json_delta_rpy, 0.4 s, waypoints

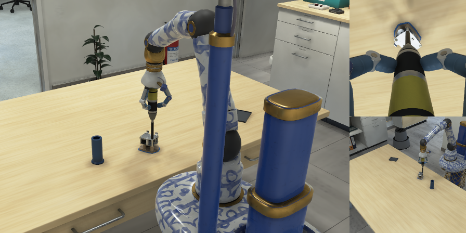R 492 -58 194, 4 1 -100, 67 74 3, 29, tips 0 -23 132, 23 12 132, -17 8 132. Base. Camera -744 821 884, 70 -56 -43, -61 -79 3

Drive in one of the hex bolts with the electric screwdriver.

{"arm": {"position": {"x": 0.1, "y": 0.1, "z": -0.5}, "rotation": {"roll": 0.1, "pitch": -0.6, "yaw": 0.0}, "grip": 0.10, "thumb": {"thumb_x": 1.0, "thumb_y": 16.7, "thumb_z": -11.0}, "index": {"index_x": -20.0, "index_y": -14.0, "index_z": -15.0}, "middle": {"middle_x": 15.8, "middle_y": -7.2, "middle_z": -11.9}}, "base": {"forward": 0.0, "left": 0.4, "turn_left": 0.0}}
